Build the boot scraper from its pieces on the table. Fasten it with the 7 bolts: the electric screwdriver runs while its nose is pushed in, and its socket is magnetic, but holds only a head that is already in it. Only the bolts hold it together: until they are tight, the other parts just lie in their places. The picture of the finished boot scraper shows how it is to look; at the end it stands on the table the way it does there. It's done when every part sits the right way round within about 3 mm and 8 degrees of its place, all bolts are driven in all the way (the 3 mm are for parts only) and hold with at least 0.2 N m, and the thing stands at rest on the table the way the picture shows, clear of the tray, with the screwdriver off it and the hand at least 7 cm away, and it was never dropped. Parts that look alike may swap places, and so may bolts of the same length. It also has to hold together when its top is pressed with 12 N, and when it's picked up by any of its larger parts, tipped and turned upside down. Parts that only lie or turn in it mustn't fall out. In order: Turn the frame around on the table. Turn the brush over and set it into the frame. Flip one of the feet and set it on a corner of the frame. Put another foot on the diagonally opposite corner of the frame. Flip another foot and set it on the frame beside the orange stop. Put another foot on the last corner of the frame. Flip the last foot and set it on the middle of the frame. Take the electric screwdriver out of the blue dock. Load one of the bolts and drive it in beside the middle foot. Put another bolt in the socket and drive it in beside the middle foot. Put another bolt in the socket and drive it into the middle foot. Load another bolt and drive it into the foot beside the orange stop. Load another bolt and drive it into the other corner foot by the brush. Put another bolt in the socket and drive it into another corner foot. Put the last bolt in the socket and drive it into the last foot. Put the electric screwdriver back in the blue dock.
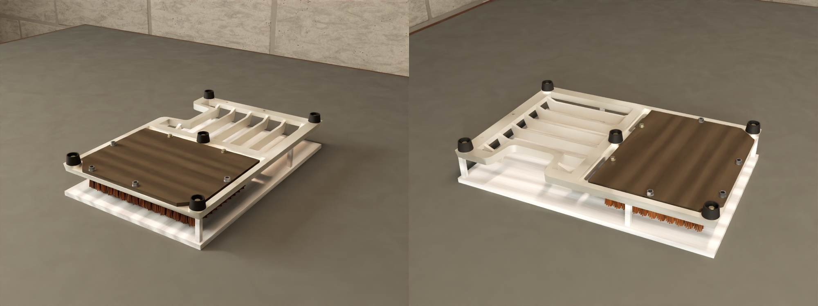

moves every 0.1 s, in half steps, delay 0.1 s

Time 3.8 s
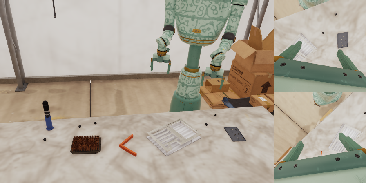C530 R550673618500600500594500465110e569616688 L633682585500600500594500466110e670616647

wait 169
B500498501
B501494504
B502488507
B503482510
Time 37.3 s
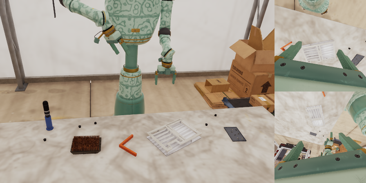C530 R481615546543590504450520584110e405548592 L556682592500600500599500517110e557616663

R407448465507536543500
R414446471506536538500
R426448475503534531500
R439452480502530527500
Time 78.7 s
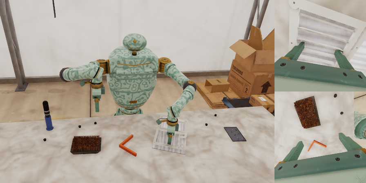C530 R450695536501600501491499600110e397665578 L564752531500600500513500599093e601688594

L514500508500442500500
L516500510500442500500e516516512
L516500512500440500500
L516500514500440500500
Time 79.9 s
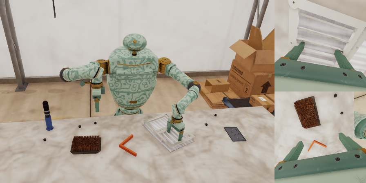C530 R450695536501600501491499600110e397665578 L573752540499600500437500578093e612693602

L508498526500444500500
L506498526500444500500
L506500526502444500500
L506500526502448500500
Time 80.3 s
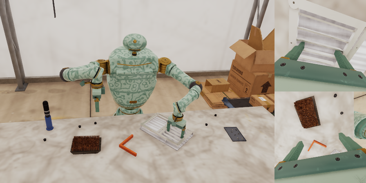C530 R450695536501600501491499600110e397665578 L575752545500600500417500555093e616695606

L504500528500452500500
L502500530500454500500
L502500530500454500500e510518520
L500500528500456500500
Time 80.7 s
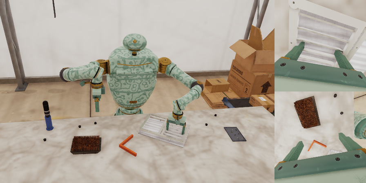C530 R450695536501600501491499600110e397665578 L576752552500600500404500529093e619697611

L498500528500456500500
L496500530502456500500
L496500530502456500500
L494498530500458500500
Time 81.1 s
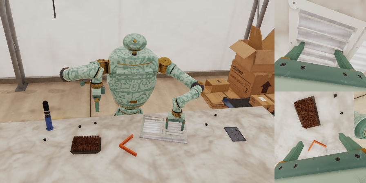C530 R450695536501600501491499600110e397665578 L575752558500600500400500503093e621699615

L494498530500460500500
L496498526500464500500
L496500520502470500500
L496500512502478500500
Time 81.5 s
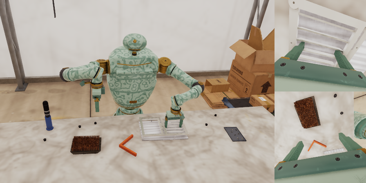C530 R450695536501600501491499600110e397665578 L574752564500600499402500480093e623701618

L498500506
L500500504500488500500
hold
hold
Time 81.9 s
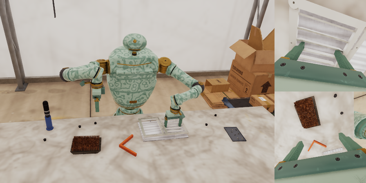C530 R450695536501600501491499600110e397665578 L574752564500600499403500477093e623701618

hold
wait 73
R496508498 L500500502502492500500
R492522494498500500500 L500500502502494500500
R482542486496500500500 L502500502500498500500
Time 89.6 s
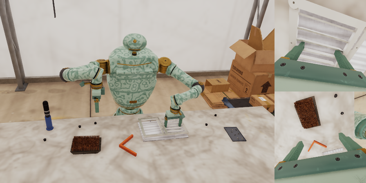C530 R449697535500600500491500600110e396666578 L574752565500600500403500477093e623701618

R474562478494500500500 L502498502500502500500
R468578470492500500500 L502492502500506500500
R464588466492500500500 L502486500500508500500
R462592466492500500500 L500474500
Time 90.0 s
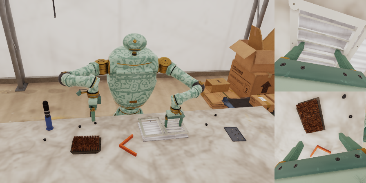C530 R443714529500600495491505599110e392676581 L575751565500600500402500481094e623700618

R462590466492500500500 L498464500
R464586468492500498500 L500464502
R466584470492502498500 L500470502
R474572476494502500500 L500482500
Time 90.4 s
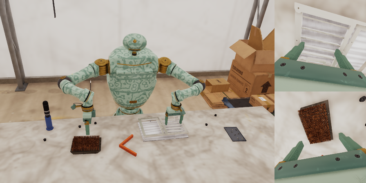C530 R435733522501600490491510599110e389686584 L574744565500600500402500482094e624696617

R482558484496500500500 L500492500
R490540492
R496524498498500500500
R500512500
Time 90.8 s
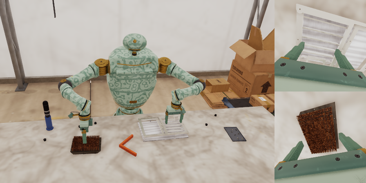C530 R432743520501599489491511599110e389690585 L574743565500600500402500482094e624696617

hold
hold
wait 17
R500504500
R498508500
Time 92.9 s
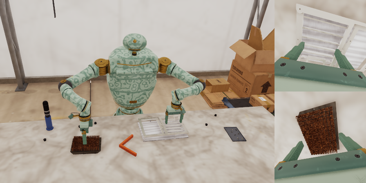C530 R432744520501599488491512599110e390690585 L574743565500600500402500482094e624696617

R498514500
R500520500
R502516496
R500508492
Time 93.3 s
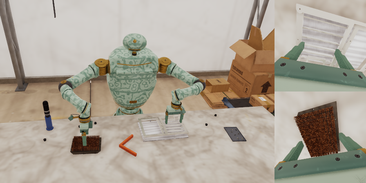C530 R432748519501599489491511599110e390692585 L574743565500600500402500482094e624696617

R500504492502500500500
R502504494506500500500
R502506496510500502500
R500510498514500502500
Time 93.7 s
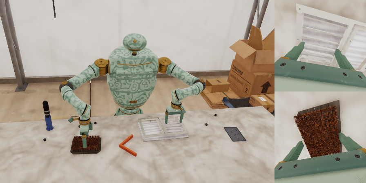C530 R432749518501600492491508599110e393692582 L574743565500600500402500482094e624696617

R500514500512500502500
R500518500508500500500
R500520500
R500520502
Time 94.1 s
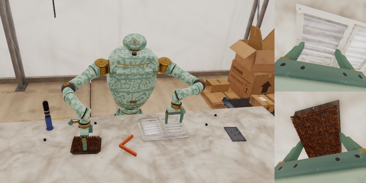C530 R432752517500600500491500600110e396693580 L574743565500600500402500482094e624696617

R500514502
hold
hold
R500500500500500500460
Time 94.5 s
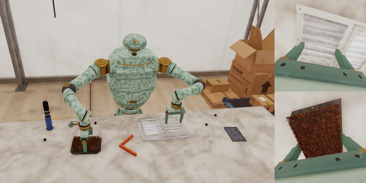C530 R432755517500600500491500600110e396694580 L574743565500600500402500482094e624696617

R500500500500500500460
R500500500500500500460
hold
hold
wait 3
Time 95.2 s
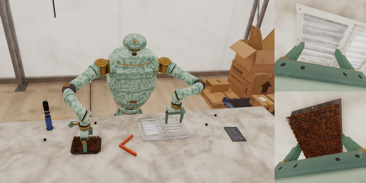C530 R432755517500600500491500600109e397694580 L574743565500600500402500482094e624696617

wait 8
R500498502 L498498500498502502500
R500492502 L494494500496508506500
R500482502 L490490498494514514494
R504470502500498500500 L482482496490524524500
R512460504500494496500 L472476496486536534500
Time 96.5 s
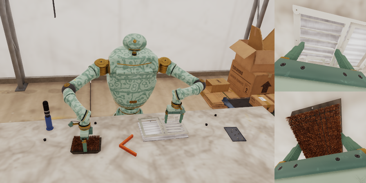C530 R432753517500600500491500600109e396693580 L573742564492600497401492490088e626697620

R530454510500486486500 L466470496482542540500
R552454518500476476500 L464466494478544544500
R574456527498466466500 L462464494472544544500
R590460533498458458500 L464464494468544544500e506530532
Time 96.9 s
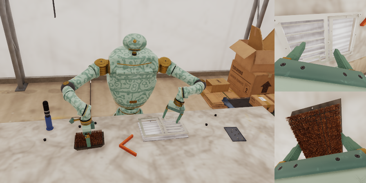C530 R441744520513599501477502597109e394691581 L565735563461592491410464524088e628701627

R598460533496456456500 L464462494464542544500
R600460533494456454500 L464462494462538542500
R598458533488458452500 L466460494458534542500
R596458533484460452500 L466458494454532542500
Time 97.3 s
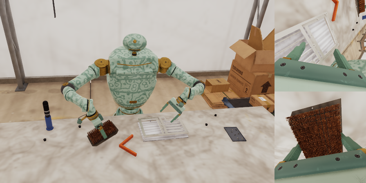C530 R462735527543590506450519584109e395695581 L557727561431571485437451560088e628707632

R596460535482462452500 L468458494450528542500
R596464535482464450500 L468460494448526540500
R598472535478466450500 L468460496448520540500
R598480535474470450500 L468458496448516540500
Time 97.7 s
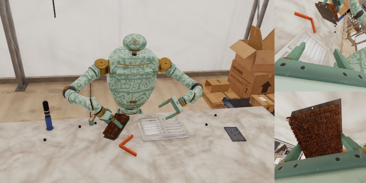C530 R483728534570571511440549564109e398704582 L551718560410540481466465587088e625716636

R600490535472472448500 L470460496448512538500
R600496535470476448500 L468464494450510534500
R600498533468480448500 L466472494462506528500
R600498533466484448500 L466480496474504518500
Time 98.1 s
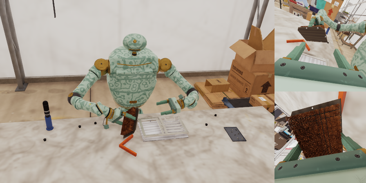C530 R505726541589543515454581538109e407718584 L544710559402508481480492598088e616727636

R598496535464488446500 L470488498488502510500
R592496535464490448500 L476494498496500504500
R578498531470494456500 L486498498
R560498524478496468500 L494500500
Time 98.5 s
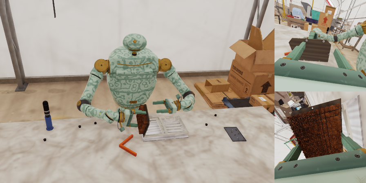C530 R525725549598512517487599510109e422733590 L538708558402500482482500598088e613730634

R538498516486498480500
R520498508492498490500
hold
R500498502500500498500
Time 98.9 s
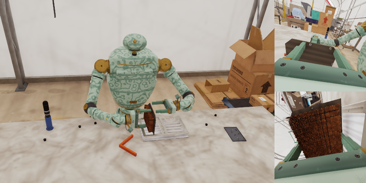C530 R533725551598500518500600500109e428736592 L538708558402500482482499598088e613730634

hold
hold
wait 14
L496498502
L490498502
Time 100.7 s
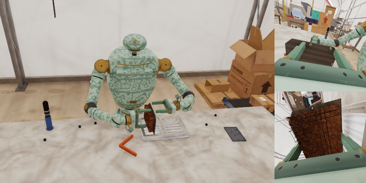C530 R533725551598500518500600500109e428736592 L538708558402500481481499598088e613730634

L486498502500502500500
L486498500
L488498498
L490498500
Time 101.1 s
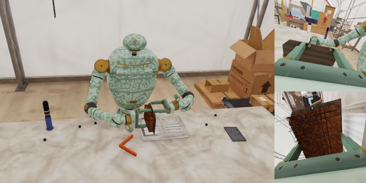C530 R533725551598500518500600500109e428736592 L535708558402500482482499598088e611731633

L494500500
hold
hold
R502498502 L498498502500500500460
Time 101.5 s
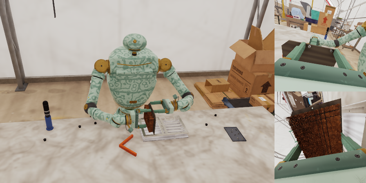C530 R532725551598500518500600501109e427736592 L534708558402500482482499598088e611731632

L498498502500500500460
L498500502500500500460
L498500500500500500490
L498500500500500500490
L498500502500500500490
hold
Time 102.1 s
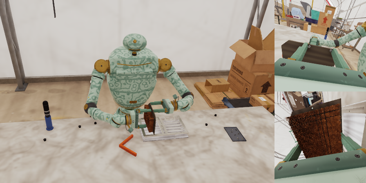C530 R532725551598500518500600501109e428736592 L534708558402500482482499598074e611731633

R502498502
L498498500
hold
hold
hold
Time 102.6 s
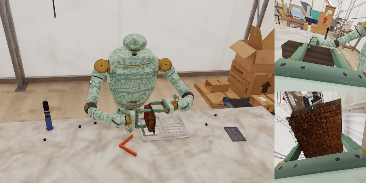C530 R533725551598499518500600501109e428736592 L534708558402500482482499598074e611731632

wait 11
R502500502500500502514
hold
hold
R498498502
R494498500
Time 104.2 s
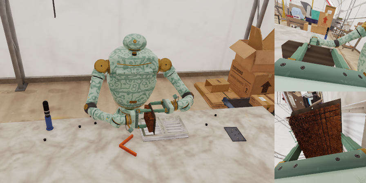C530 R532725551598500518500600501110e427736592 L534708558402500482482499598074e611731632

R488498498
R482498498
R478500498
R476500498
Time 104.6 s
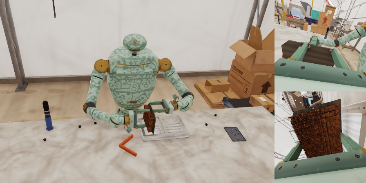C530 R529725551598500518500600501110e425736593 L534708558402500482482499598074e611731632

R468498496
R458498494 L502498504500500498500
R440500490 L510498510500500492500
R426498489 L520496518502500486500
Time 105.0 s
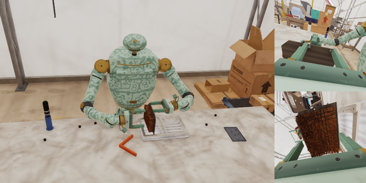C530 R519725549598500518499600501110e418735594 L535708559402503482482499598074e613730633

R412498487 L534496528502502480500e536468516
R404498485 L544496536502502474500
R400498483 L542502534502502474500
R404500483e458484514 L532510528502502478500
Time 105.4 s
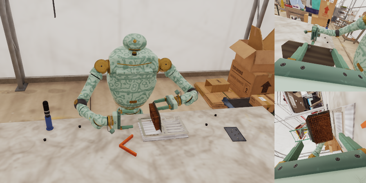C530 R499725545598500518499600501110e406731597 L543708565404521483483500598074e622721638

R420500485 L518516518502502486500
R440498488 L508518510
R464498494 L504514504500500498500
R484500498 L502508500
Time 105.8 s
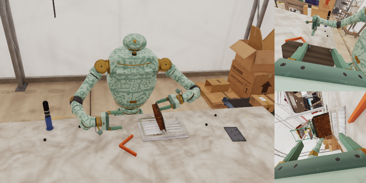C530 R485725543598500518500600501110e401728599 L546712567405527484483500599074e624719640

hold
hold
L498498502
hold
hold
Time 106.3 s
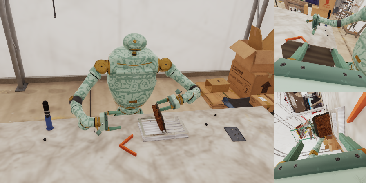C530 R485725543598500518500600501110e400728599 L546712567405527484483500599074e624719640

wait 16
L498502500
L496504500500500498500
L494508500502500494500
L490510500502500490500
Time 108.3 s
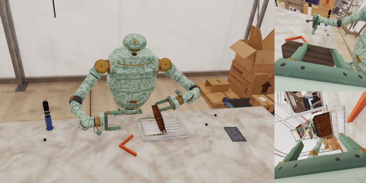C530 R485725543598500518500600501110e400728599 L545713567406529484483500599074e624719639

L484512498502500486500
L476510496502500480500
L472512496504500474500
L472514496504500472500
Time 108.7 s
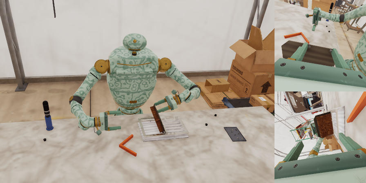C530 R485725543598500518500600501110e400728599 L541716567410541485483500599074e624716633

L474514496504500472500
L472514496504500472500
L472516496504500474500
L472518496504500474500
